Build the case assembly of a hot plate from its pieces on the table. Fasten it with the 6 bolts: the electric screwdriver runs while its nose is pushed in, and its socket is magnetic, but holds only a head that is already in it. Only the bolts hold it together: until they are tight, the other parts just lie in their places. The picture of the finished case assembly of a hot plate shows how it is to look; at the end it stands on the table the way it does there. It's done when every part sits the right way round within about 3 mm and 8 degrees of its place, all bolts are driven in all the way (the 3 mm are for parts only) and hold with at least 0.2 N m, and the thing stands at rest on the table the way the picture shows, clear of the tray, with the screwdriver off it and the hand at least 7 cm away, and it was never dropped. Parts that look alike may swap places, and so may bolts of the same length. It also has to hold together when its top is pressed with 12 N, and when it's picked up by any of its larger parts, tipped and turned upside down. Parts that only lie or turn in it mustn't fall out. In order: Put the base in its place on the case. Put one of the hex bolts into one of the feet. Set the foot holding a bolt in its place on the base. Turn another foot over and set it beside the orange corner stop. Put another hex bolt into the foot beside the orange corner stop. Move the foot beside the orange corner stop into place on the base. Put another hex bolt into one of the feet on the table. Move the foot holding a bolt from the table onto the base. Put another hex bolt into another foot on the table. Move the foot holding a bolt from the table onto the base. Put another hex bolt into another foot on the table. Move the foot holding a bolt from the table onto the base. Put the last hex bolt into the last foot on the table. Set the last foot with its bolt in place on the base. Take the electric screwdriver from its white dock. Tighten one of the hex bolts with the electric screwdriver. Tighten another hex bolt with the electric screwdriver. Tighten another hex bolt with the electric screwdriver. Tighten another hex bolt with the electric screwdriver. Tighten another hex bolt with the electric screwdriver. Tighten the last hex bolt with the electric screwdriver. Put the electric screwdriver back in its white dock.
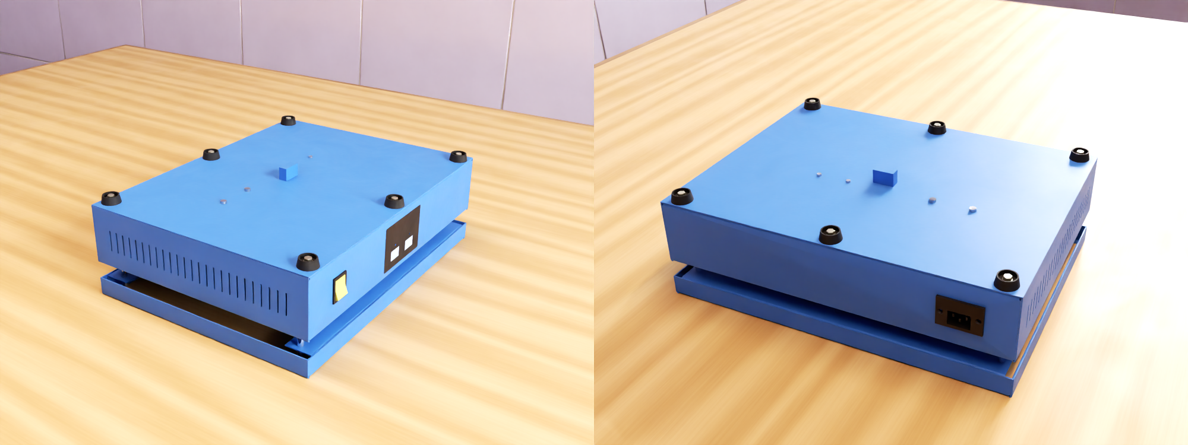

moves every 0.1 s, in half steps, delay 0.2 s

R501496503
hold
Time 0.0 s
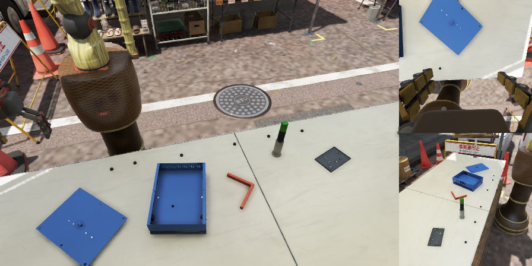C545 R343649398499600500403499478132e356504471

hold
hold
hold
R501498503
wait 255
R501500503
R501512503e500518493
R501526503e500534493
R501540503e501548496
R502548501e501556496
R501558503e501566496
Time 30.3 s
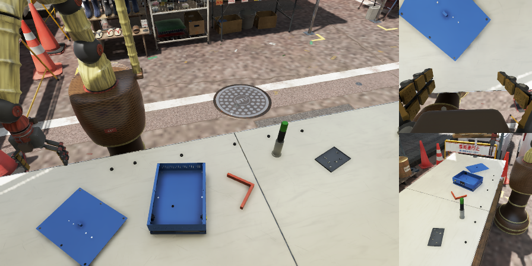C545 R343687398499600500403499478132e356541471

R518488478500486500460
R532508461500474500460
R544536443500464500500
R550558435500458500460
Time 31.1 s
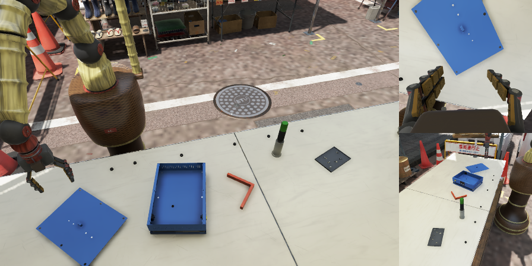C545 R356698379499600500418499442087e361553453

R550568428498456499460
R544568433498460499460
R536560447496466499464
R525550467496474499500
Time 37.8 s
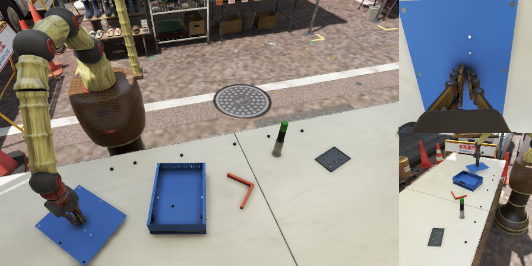C545 R371725360496600501448499415007e369579433

R579434526500534500500
R586440527498536499500
R588446527499538497500
R593456530499536497500
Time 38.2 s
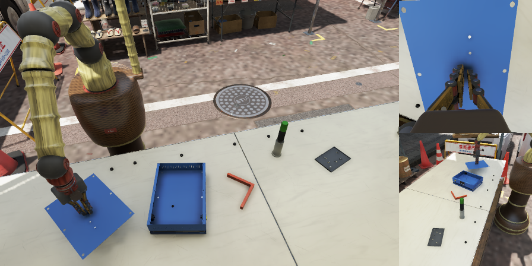C545 R385711365497600501429498429007e378567441

R596464530499534497500
R601472533498532499500
R602478536498532499500
R602480536498532499500
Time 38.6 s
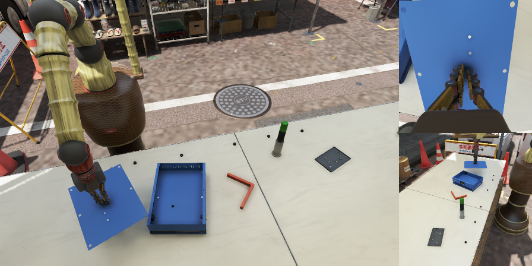C545 R404703371498600501414498449007e387562447

R599480537499532497500
R596482537499534497500
R595484539499534497500
R596484537498532499500
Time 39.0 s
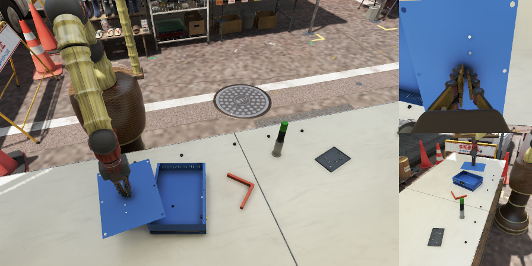C545 R423701377498600500405498468007e394561450

R595484534498528499500
R578490527498526499500
R557500520499522497500
R531508512499514497500
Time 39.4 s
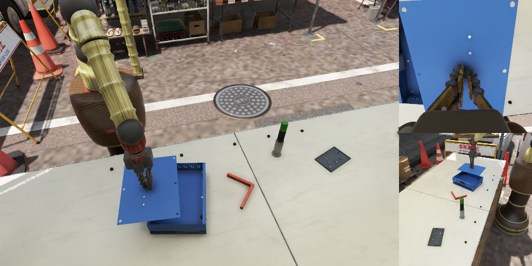C545 R445699385498600499400498493007e406561455

R514510505
hold
R499496502500500500500
hold
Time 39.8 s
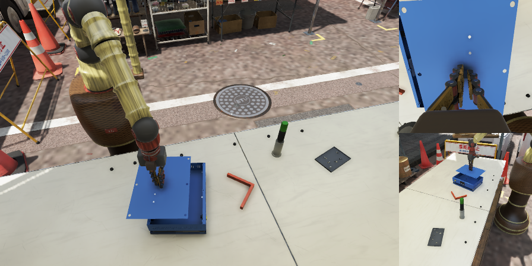C545 R452702387499600499400499501007e409563455

hold
hold
hold
hold
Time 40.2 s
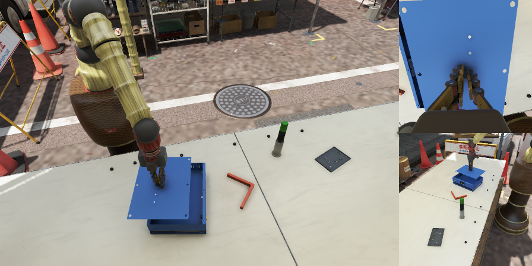C545 R452702387499600499400499501007e409563455

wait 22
R501494503
R508498503
R524504504
R544508506
R559512506
R563514504
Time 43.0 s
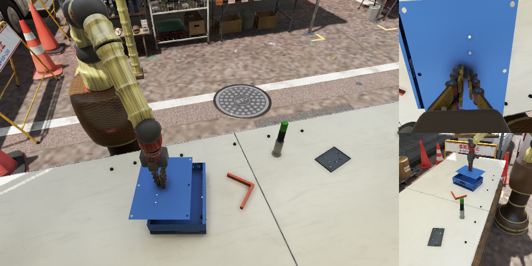C545 R454703387499600499400499501007e410565455

R547518506499500497500
R528520505
R511518502
R501520503
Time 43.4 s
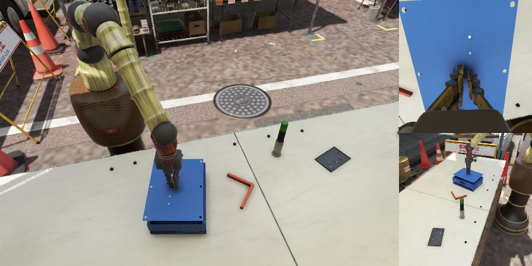C545 R467708388499600500400499501007e418572453

R499518502
R498514503
R498506503
R496498502
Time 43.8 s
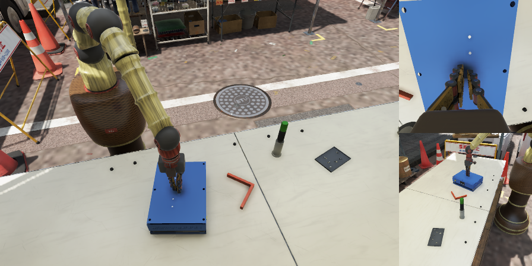C545 R468714388500600500400500501007e419575452

hold
hold
hold
hold
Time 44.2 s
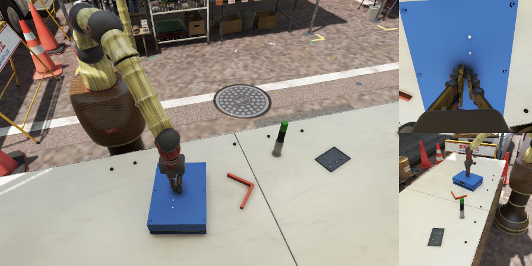C545 R468714388500600500400500501007e419575452

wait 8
R494498501
R493498500
hold
R494498501
hold
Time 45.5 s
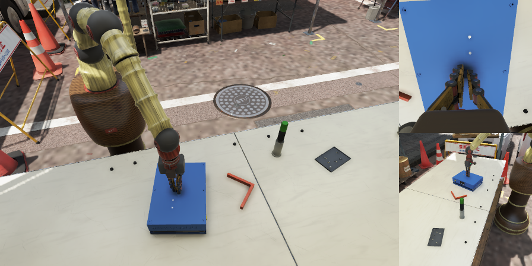C545 R467714388500600500400500501007e419575452

R497496501
R499496502
R501498503
hold
R498496503
R497496505
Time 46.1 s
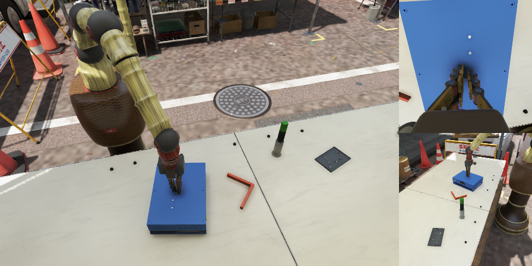C545 R467715388500600499400500501007e419575452

R495496504
hold
R496496502
hold
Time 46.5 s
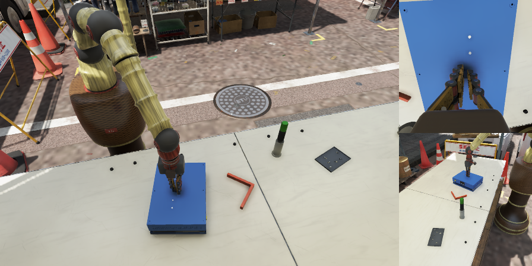C545 R467715388500600499400500501007e419575452

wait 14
R498500503500502500517
hold
R499498502
R499498502500500500500
hold
R497496501
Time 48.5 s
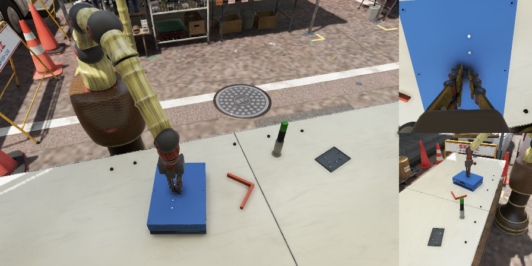C545 R467715388500600499400500502020e419575452

hold
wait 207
R498492503
R499482502
R497468501
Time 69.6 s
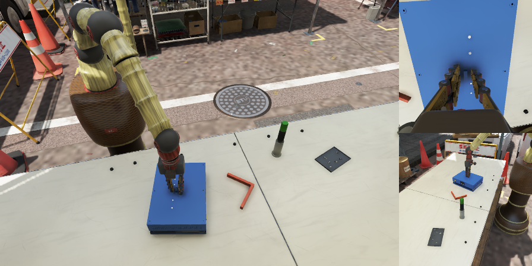C545 R467715388500600499400500502024e419575452

R496448502
R495434504
R498428503
R499438502
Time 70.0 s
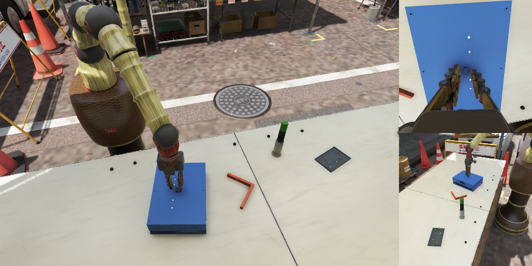C545 R467708388500600499400500502024e418572453

R499456502
R498476503
hold
R497494501
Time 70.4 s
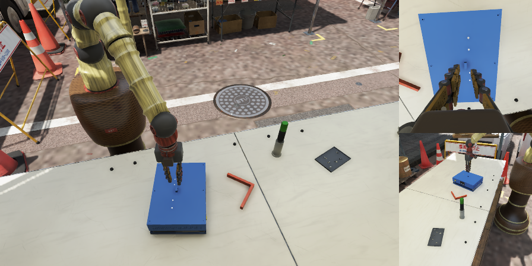C545 R467698388500600499400500502024e416565456

hold
hold
hold
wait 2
B500502500
